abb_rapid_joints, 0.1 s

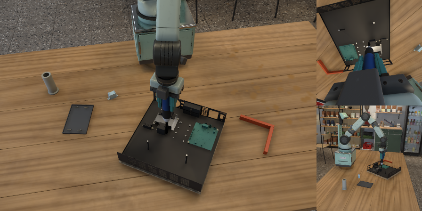R joints -5 37 -11 107 11 37 19, 464 -60 190, -1 0 -100, -53 -85 1, 33. Camera 1050 -164 892, -64 8 -76, 15 99 -2
MoveAbsJ [-4.9,36.8,-11.4,107.5,11.4,37.4,18.7], vmax, fine, tool0;
g_MoveTo 32.6;

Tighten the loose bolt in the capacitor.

MoveAbsJ [-4.8,37.1,-11.2,107.6,11.5,36.8,18.5], vmax, fine, tool0;
g_MoveTo 0.3;
